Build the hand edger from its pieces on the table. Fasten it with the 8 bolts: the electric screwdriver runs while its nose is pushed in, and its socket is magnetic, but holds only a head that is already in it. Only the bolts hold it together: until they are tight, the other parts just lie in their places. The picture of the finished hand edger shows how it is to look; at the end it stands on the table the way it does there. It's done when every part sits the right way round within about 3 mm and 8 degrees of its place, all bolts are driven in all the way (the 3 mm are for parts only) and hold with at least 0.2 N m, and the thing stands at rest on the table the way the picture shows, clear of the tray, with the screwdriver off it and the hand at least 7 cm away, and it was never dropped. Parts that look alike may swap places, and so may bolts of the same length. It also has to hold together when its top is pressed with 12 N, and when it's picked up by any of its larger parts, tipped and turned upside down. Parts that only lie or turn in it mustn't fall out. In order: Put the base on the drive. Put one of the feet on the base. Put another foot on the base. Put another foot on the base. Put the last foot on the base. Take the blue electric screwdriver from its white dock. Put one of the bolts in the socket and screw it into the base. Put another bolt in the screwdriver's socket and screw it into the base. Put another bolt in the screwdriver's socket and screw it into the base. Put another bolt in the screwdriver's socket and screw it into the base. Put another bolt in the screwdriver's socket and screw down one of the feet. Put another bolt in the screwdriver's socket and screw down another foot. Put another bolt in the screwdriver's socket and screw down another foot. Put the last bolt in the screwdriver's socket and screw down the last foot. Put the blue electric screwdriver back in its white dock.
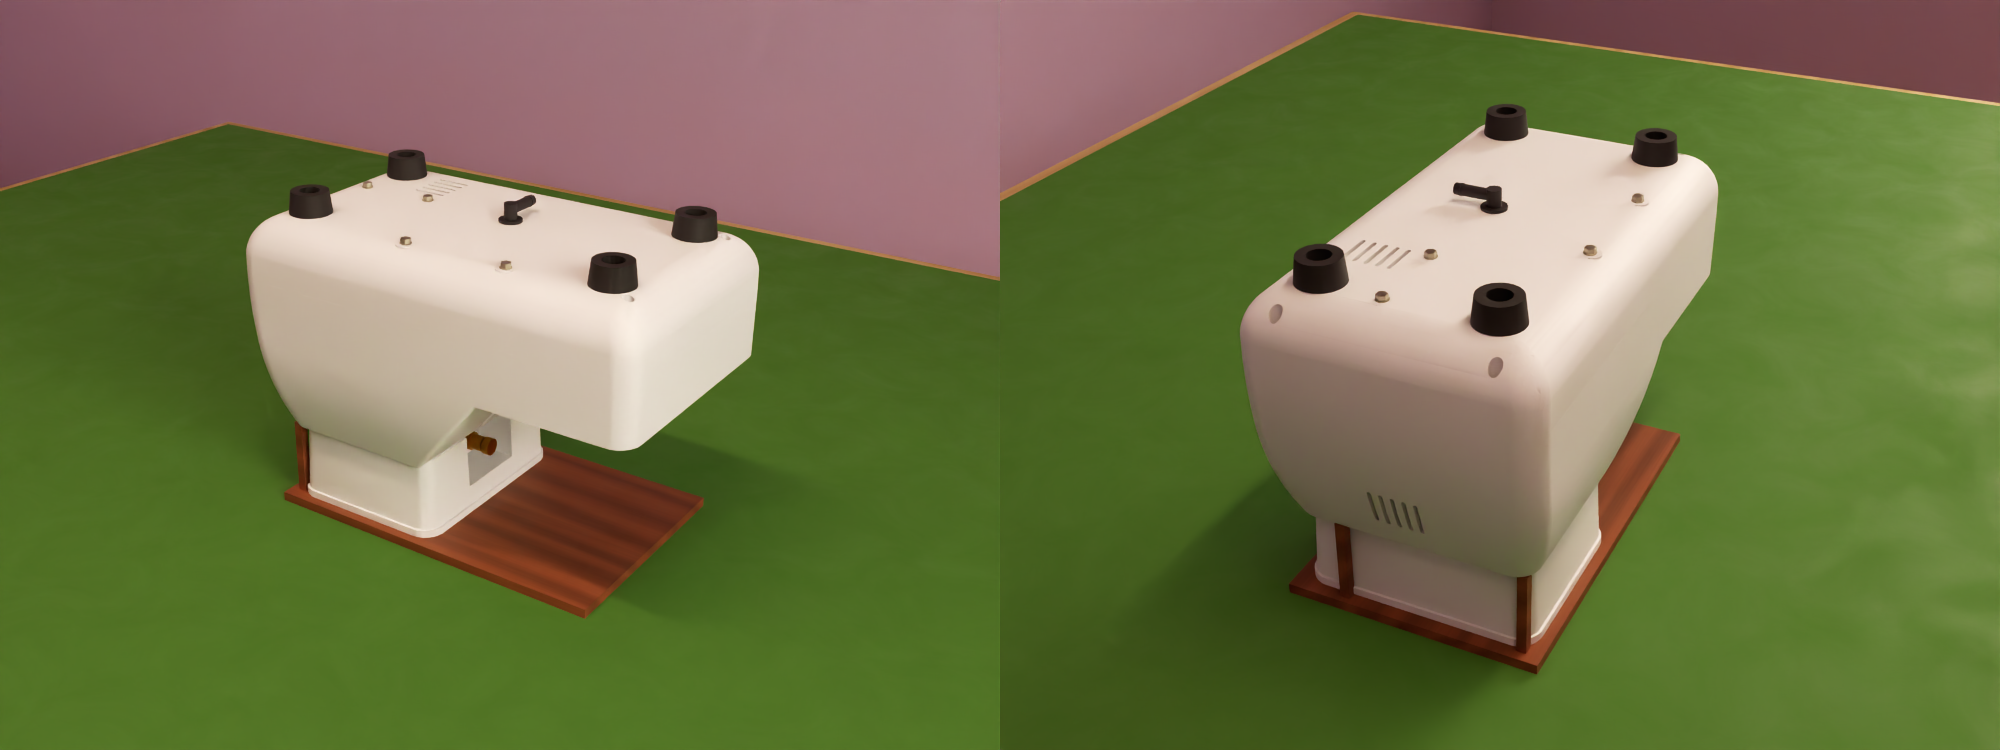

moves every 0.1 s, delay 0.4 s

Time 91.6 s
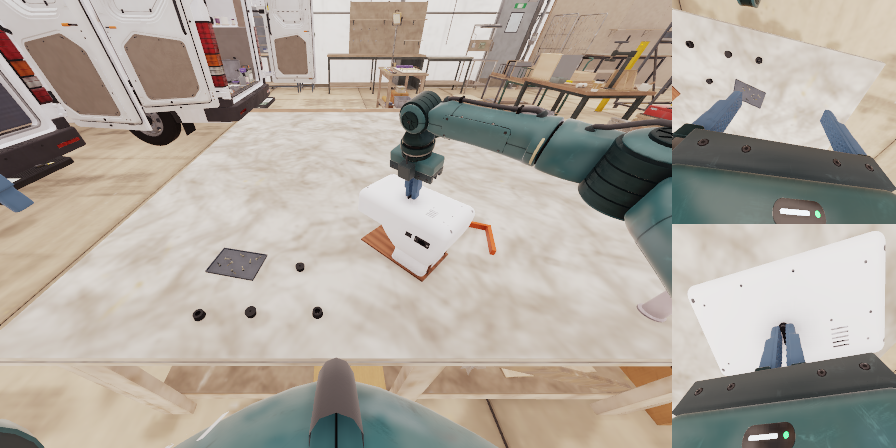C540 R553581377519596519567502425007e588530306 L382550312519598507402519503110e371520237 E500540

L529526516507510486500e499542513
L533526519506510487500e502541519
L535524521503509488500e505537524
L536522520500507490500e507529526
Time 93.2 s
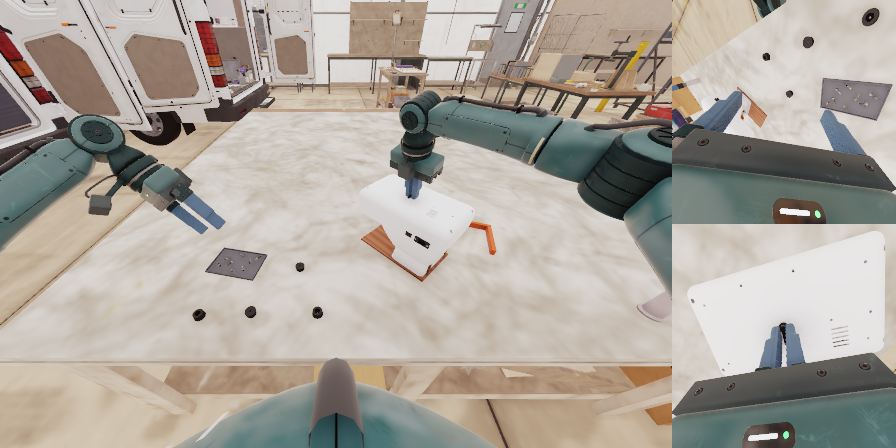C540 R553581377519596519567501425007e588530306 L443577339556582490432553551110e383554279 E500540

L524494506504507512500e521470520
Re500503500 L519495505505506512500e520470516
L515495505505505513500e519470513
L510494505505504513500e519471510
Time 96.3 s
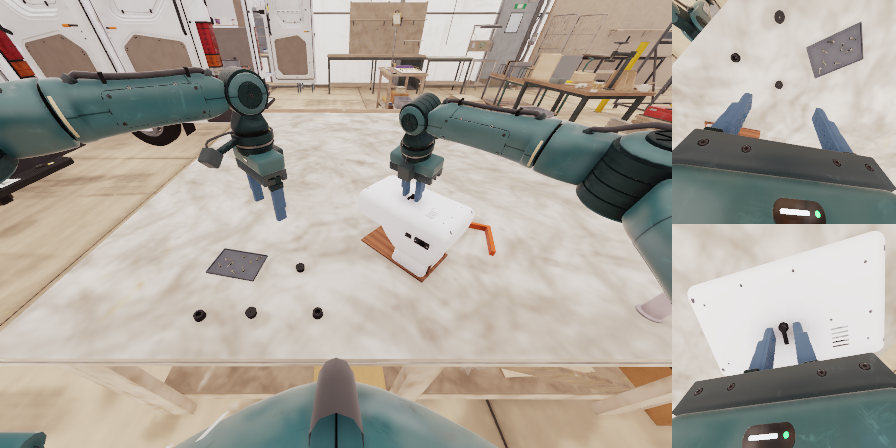C540 R553582377519596519567501425025e588530306 L467574349500600500432500573075e410520300 E500540

R499481498505488501500 L510547507
R497482496506485501500 L509547506
R495485493506483501500 L509546504
R494486491506483501500 L507543503e511520505
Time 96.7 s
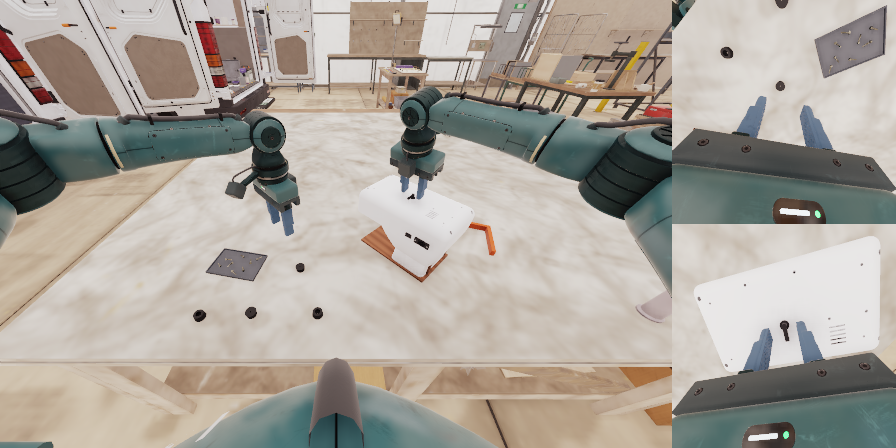C540 R552577377518596520569502428041e589528305 L472592352500600499432500573042e416529305 E500540

R494487489506483501500 L503535502
R493488488507482501500 L500527502
R492490488507482501500 L500518501
R491491488506483501500 L500509500
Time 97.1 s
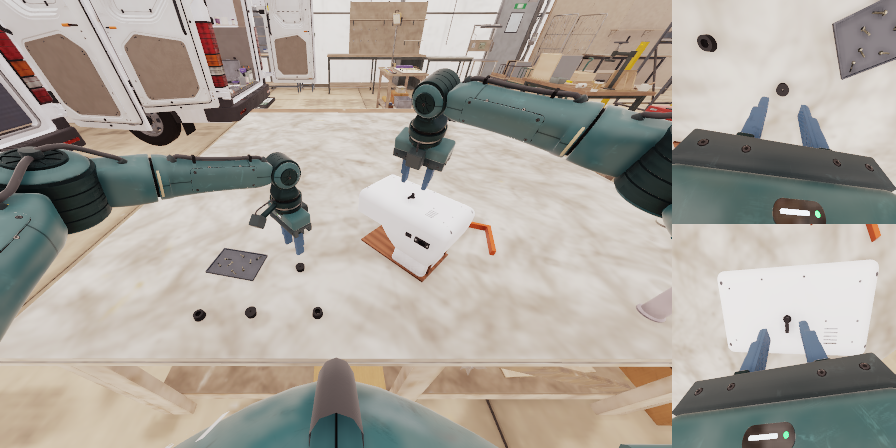C540 R551570375510594532584509446041e597526301 L475612354500600499432500573042e421539308 E500540

R491491487506483502500
R491491486506483502500e515500487
R490492485506482501500 L500500500
R489492485506482501500
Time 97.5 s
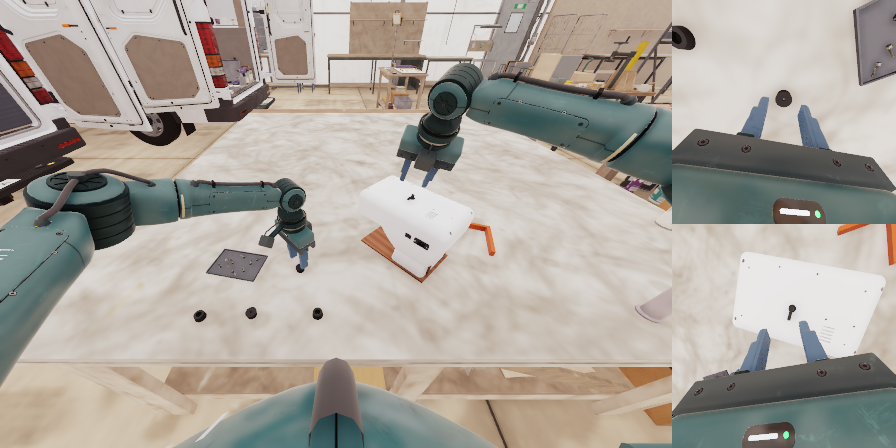C540 R547566370499590543595515471041e605527296 L476623355500600499432500573042e422544308 E500540

R489493485506483501500
R490494485506483501500
R490495485507482501500
R489495485507482502500
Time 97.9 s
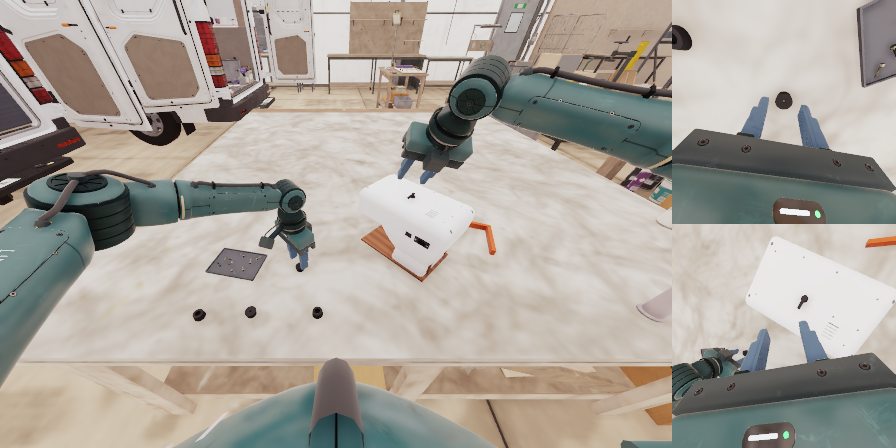C540 R543561363486586549598518498041e611526291 L476622355500600500432500573042e422544308 E500540

R488495484506483502500
R488494485506483501500
R487494485506483501500e507501492
R486494485506482501500
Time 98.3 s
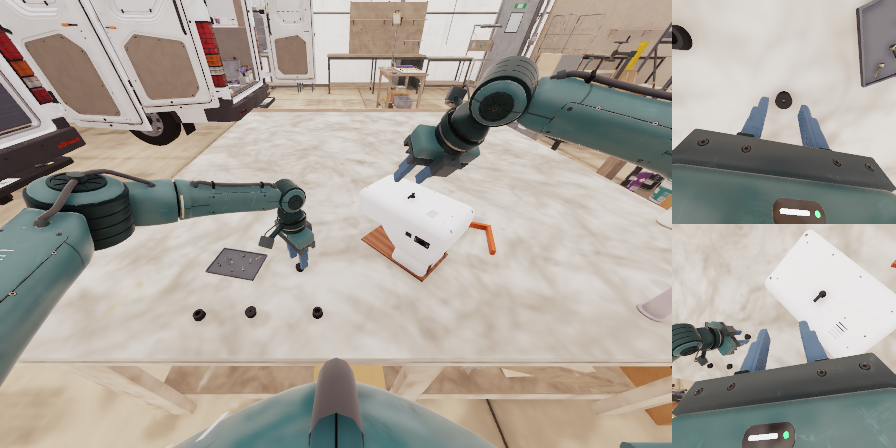C540 R538558356469580552594518528041e617529286 L476622355500600500432500573042e422544308 E500540

R485494486507482501500
R485495487507483501500
R486495487506483501500
R485495487506482502500
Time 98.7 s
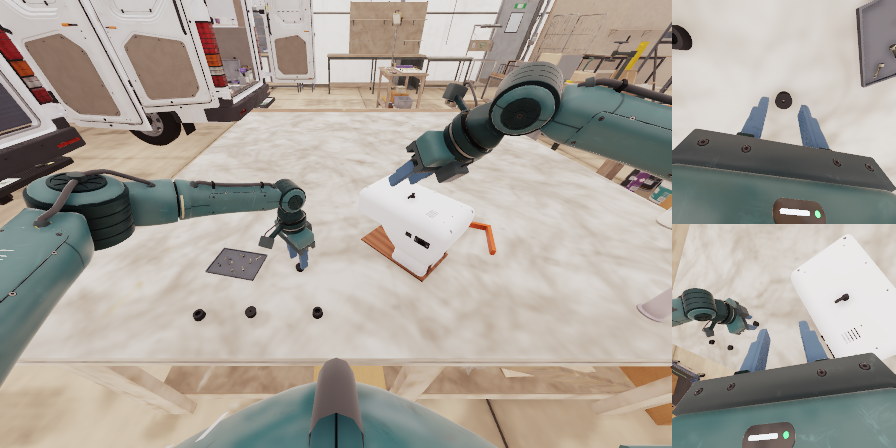C540 R533556350457575550585516549041e620530283 L476623355500600500432500573042e422544308 E500540

R484495489506482502500
R483495491506483501500
R482495494507483501500
R482496496506484501500
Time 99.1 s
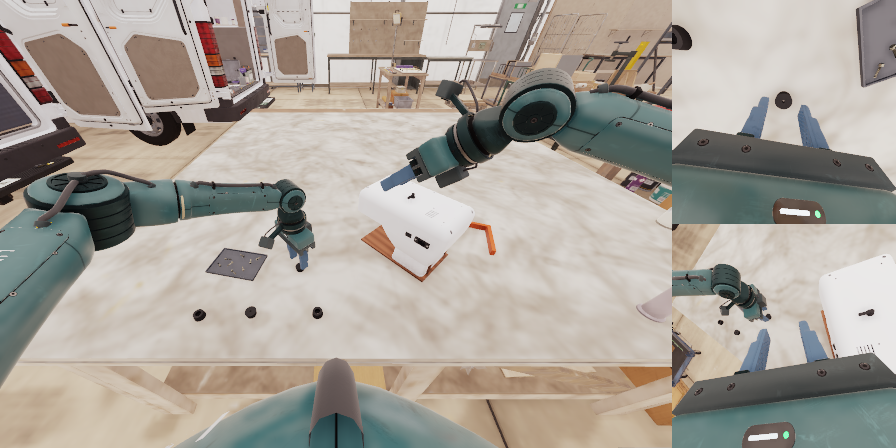C540 R527553344443569544569511571041e621533282 L476623355500600500432500573042e422544308 E500540

R482496499505487501500
R483497501503490501500e490499511
R488497502502495501500 Le501497501
R493498502501498500500
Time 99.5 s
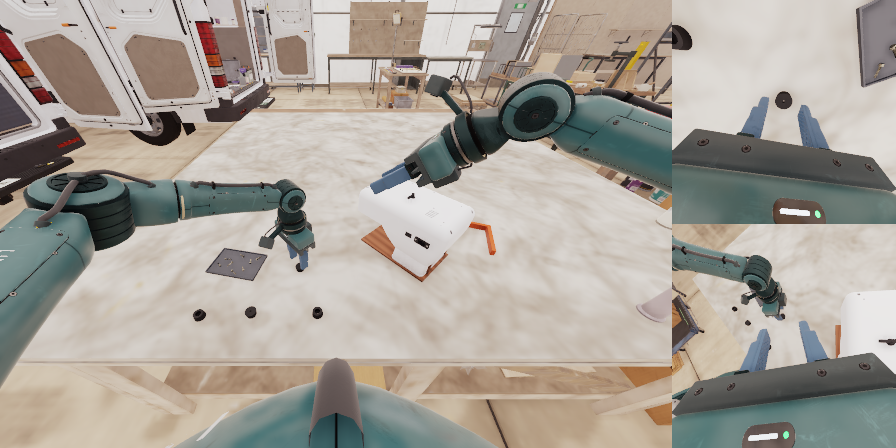C540 R520552341432564535549505587041e619535284 L476623355500600500432500573042e422544308 E500540

hold
R499499501
hold
hold
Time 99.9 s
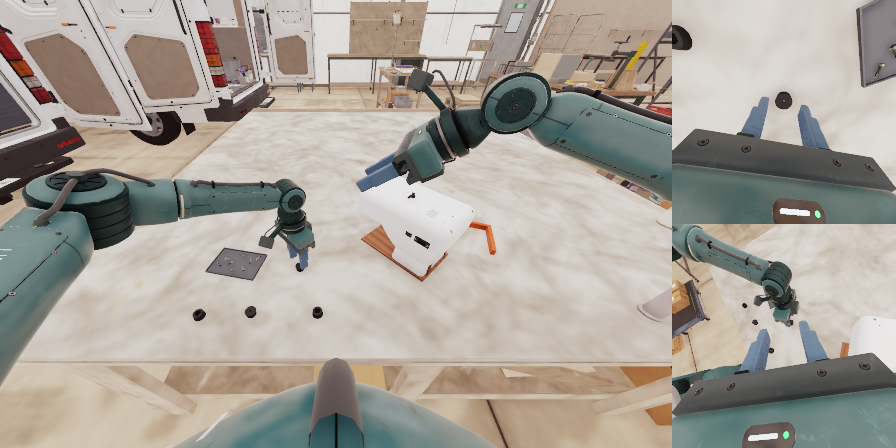C540 R514549341427562529538501593041e616534288 L476621355500600500432500573042e422541308 E500540

hold
hold
hold
hold
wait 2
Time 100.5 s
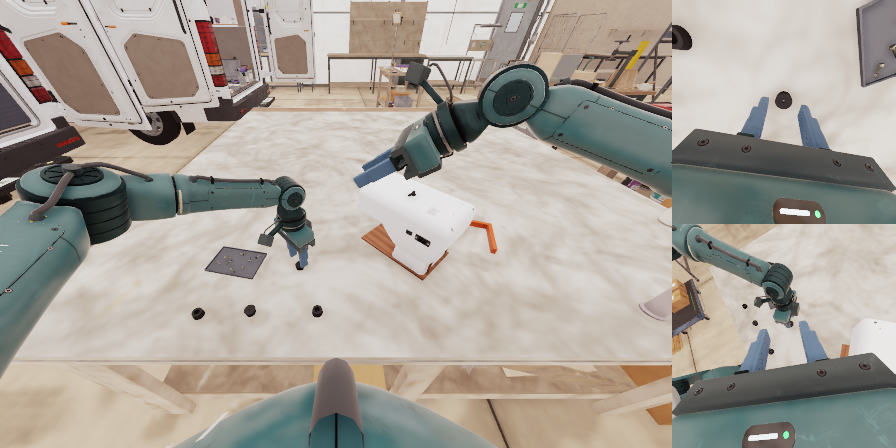C540 R513548341427563528537501593041e615534288 L476621355500600500432500573042e422541308 E500540

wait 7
L500501500
L500505500
L500510500500499500500
L500511500
L501511500
L501509500
L500508500
hold
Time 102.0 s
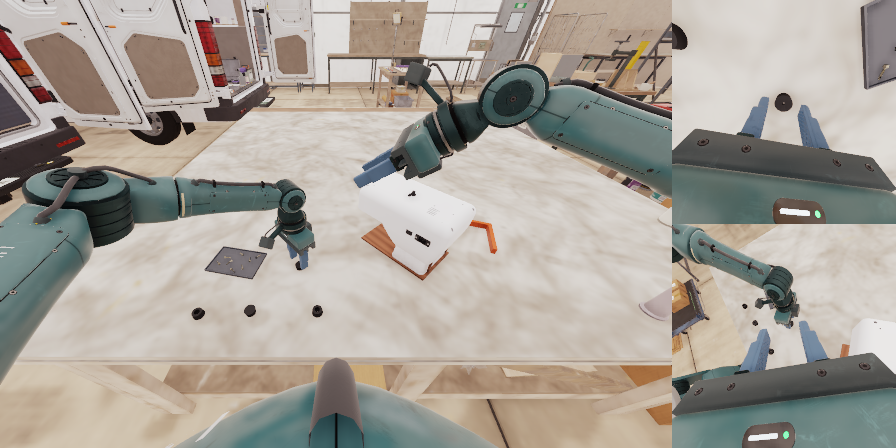C540 R513548341427563528537501593041e616534288 L476624355500600500431500573042e423543308 E500540

hold
L500500500500500500460
L500500500500500500460
L500500500500500500460
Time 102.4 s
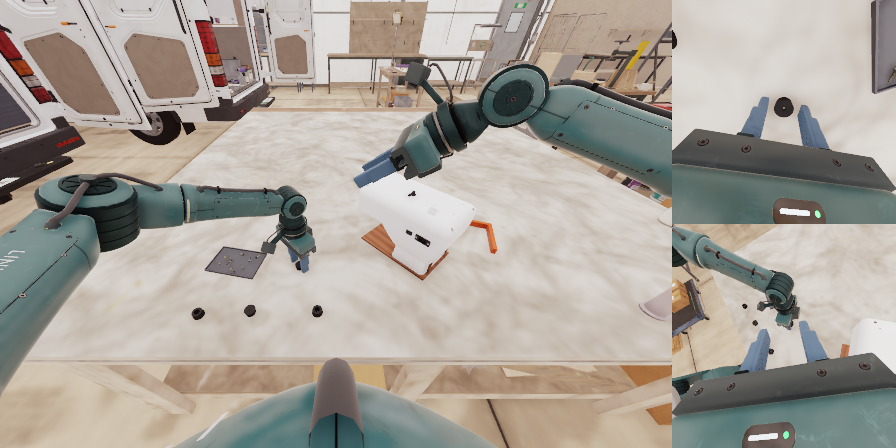C540 R513548341427563528537501593041e616534288 L476627355500600500431500573042e424545309 E500540

hold
hold
hold
hold
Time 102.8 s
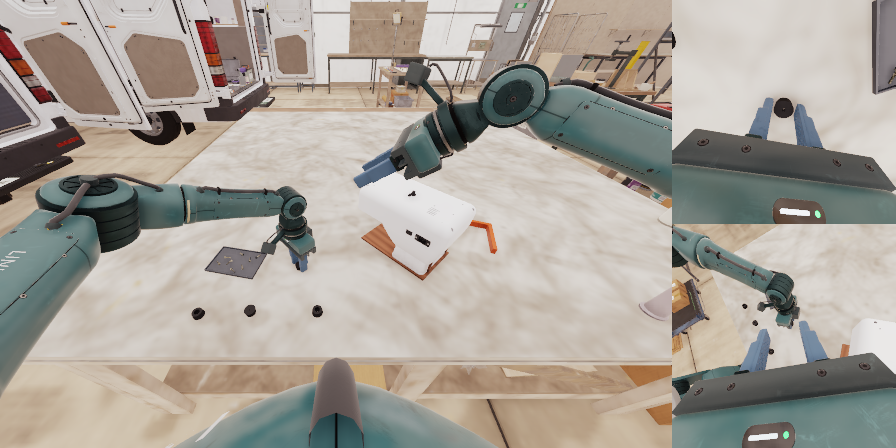C540 R513548341427563528537501593041e616534288 L476627355500600500431500573026e424545309 E500540

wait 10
L500499500
L500495500
L501489500499500499500
L502480500497499496500
L504472499494497492500
L504465498492496488500e488490496
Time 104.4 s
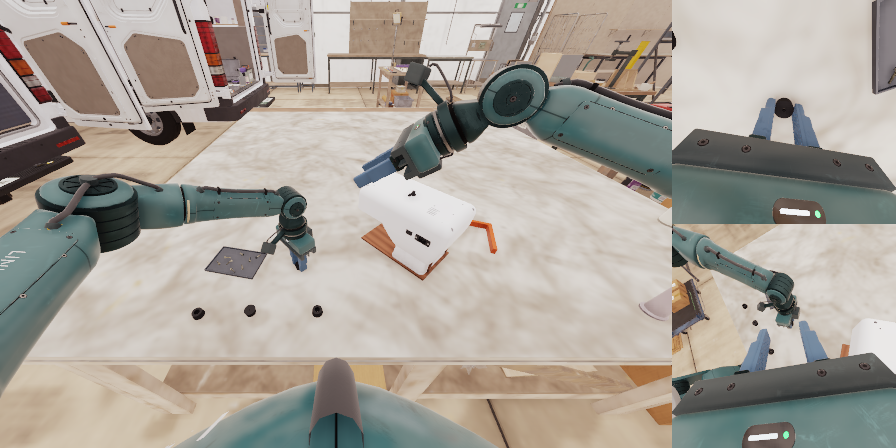C540 R513548341427563528537501593041e616534288 L476626355500600500431500573025e423545308 E500540

Re500500500 L504463497490496486500
L503462497490495485500e488495495
Re499504500 L504463497489495485500
L505460499489495485500e492494497
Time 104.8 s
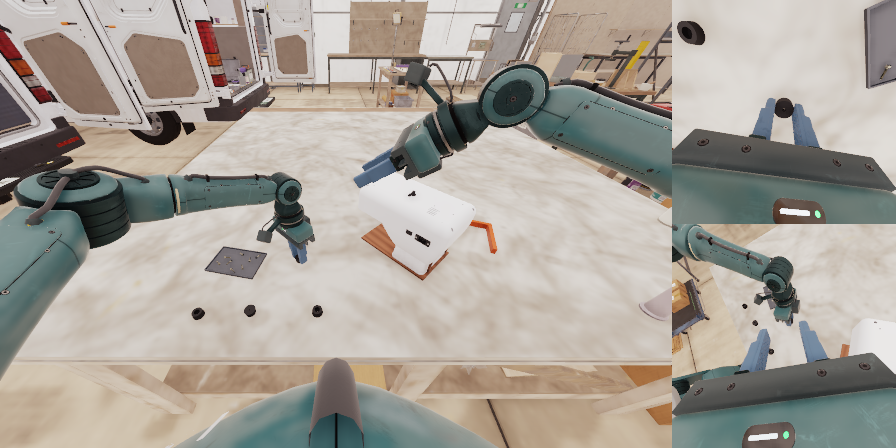C540 R513549341427563528537501593041e616534288 L477616354511599492430513570025e420543307 E500540

L506462497489496485500
L508458499490495485500
L508462497489495485500
R500500500 L508462498489495485500
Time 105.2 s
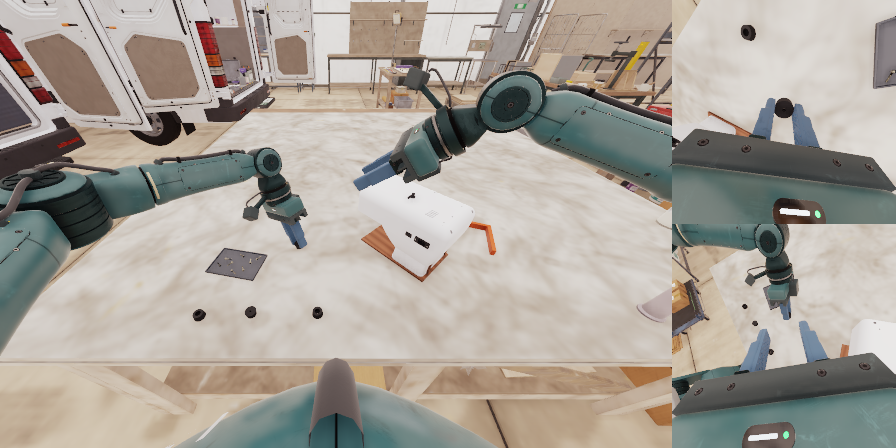C540 R513549341427563528537501593041e616534288 L479600353533592479431539561025e415541306 E500540

L509461498489495485500
L510461497489495485500e499498499
Re499503500 L511461496489495485500
L512460496489495484500e498500499
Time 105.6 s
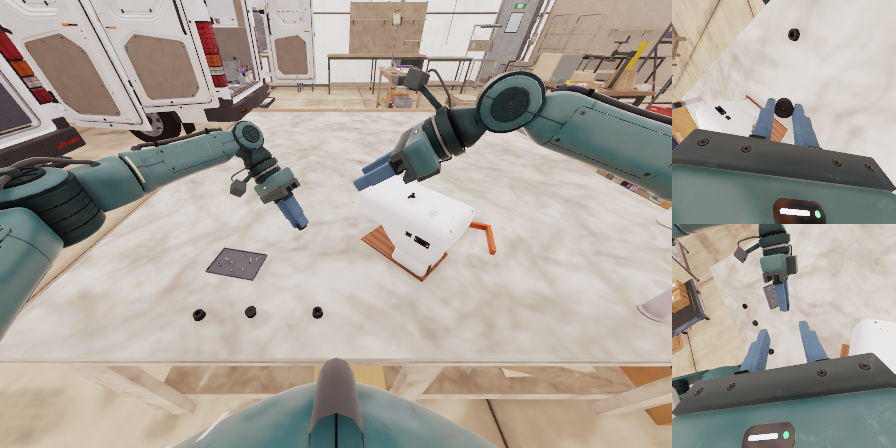C540 R513550341427563528537501593041e616535288 L482583353554578469438562548025e414541305 E500540

Re499505500 L515462496490495485500e499506500
L518461495490495485500e500511500
Re499503500 L521466492489496485500e502521500
L525469492489496484500e504523500
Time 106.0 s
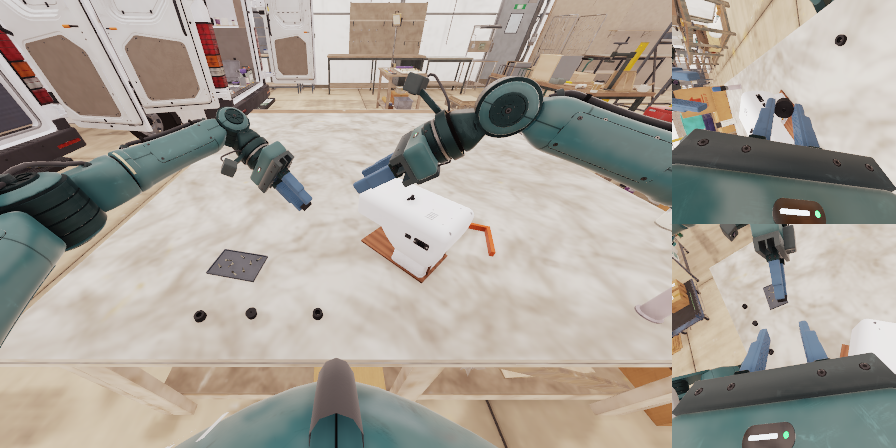C540 R513551341427563528537502593041e616536288 L487567351572558463451581532025e413542305 E500540

L527477491490495485500e505526500
L527488490492496488500e506528499
L523495491494497492500
L516498494496498495500e505517499
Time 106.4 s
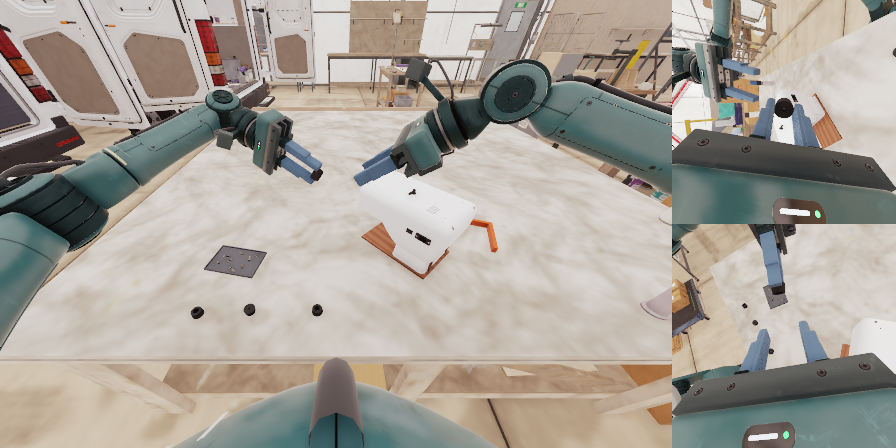C540 R513548341427562529538501593041e616533288 L495550348585535461469594516025e414546305 E500540

L509500496
hold
hold
hold
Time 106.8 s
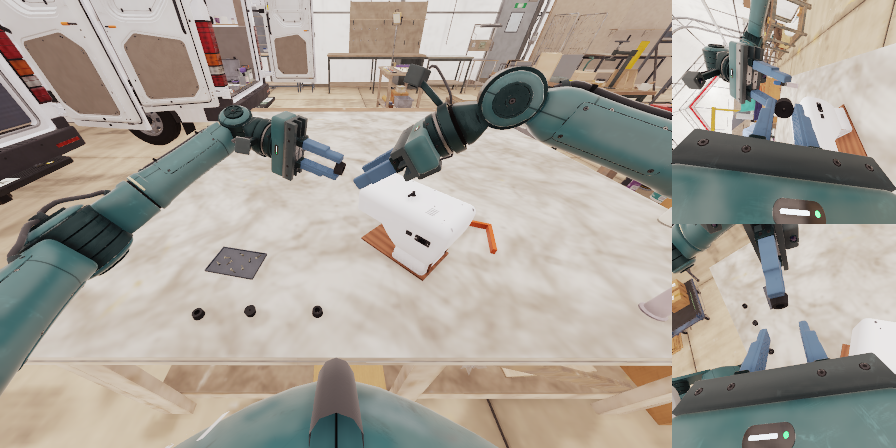C540 R513549341427563528537501593041e616534288 L505546345591520463481598506025e416556304 E500540

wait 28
R499500500
R495500503
R491499505500501501500
R489498505
R489498504
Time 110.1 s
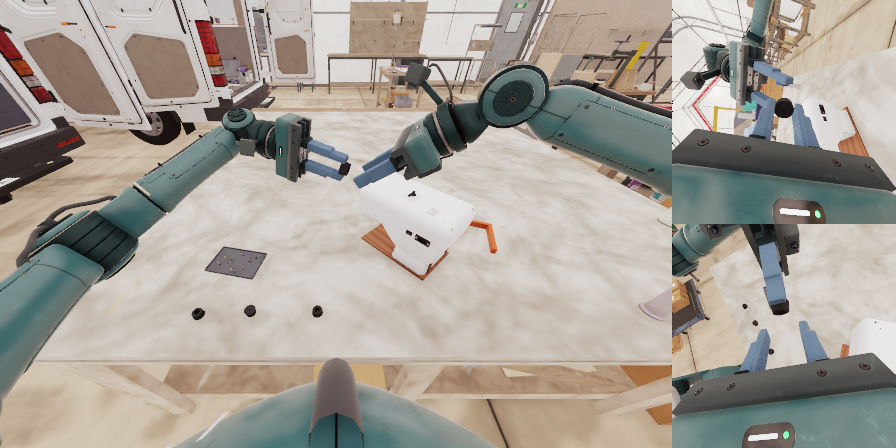C540 R513548341427563528537501593041e616533288 L506547344591519463482598506025e416557304 E500540

R491498504
R493499504
R496499503
hold
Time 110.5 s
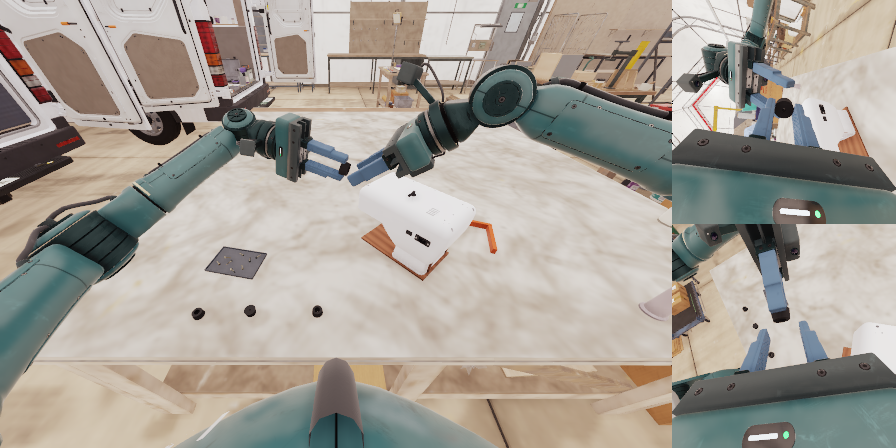C540 R509548343427562529538502592041e612533291 L506547344591519463482598506025e416557304 E500540

hold
R500500500500500500460
R500500500500500500460
R500500500500500500460
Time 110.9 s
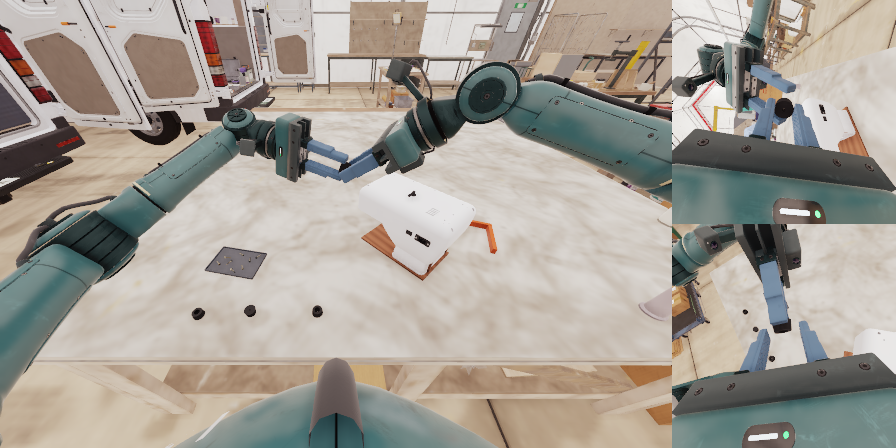C540 R507547344427562529538502592041e611533293 L506547344591519463482598506025e416557304 E500540

hold
hold
hold
hold
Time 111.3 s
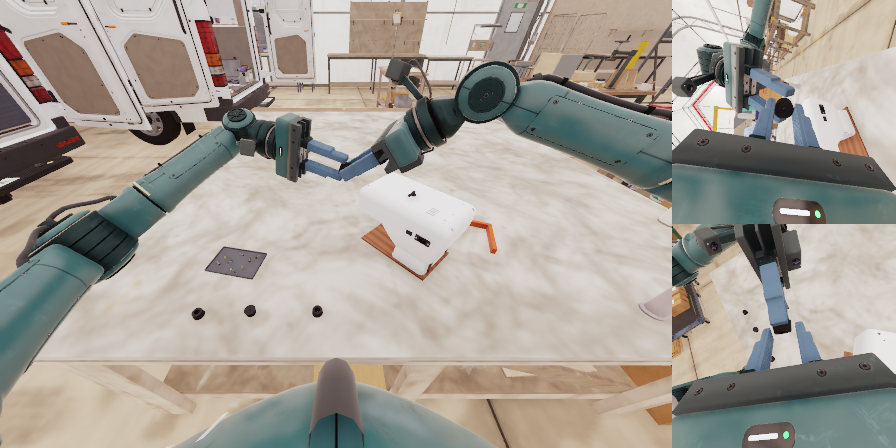C540 R507547344427562529538502592025e611533293 L506547344591519463482598506025e416557304 E500540

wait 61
L500500499500500500517
hold
hold
hold
hold
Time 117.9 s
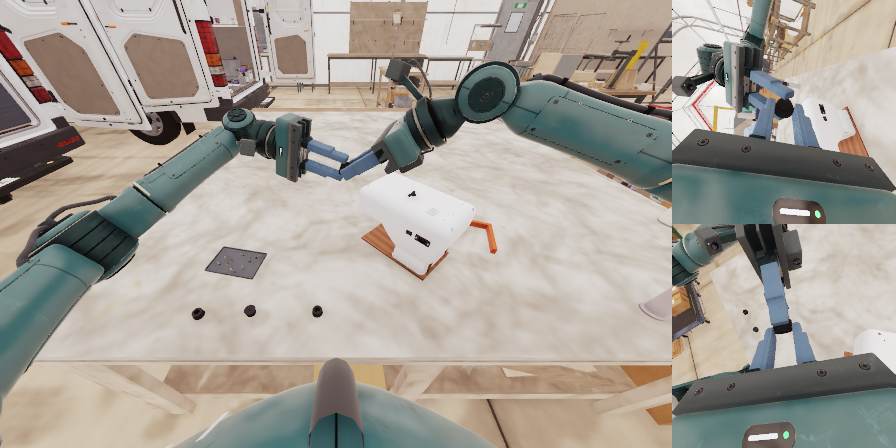C540 R507547344427562529538502592024e611533293 L506547344591519463482598506027e416557304 E500540

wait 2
R502501499 L498499501
R505501498500500499500 L494498503
R511503497501498496500 L487493507499500500500
R517504496502496493500 L479488511497499501500
R522505499502495490500 L472483514494497504500
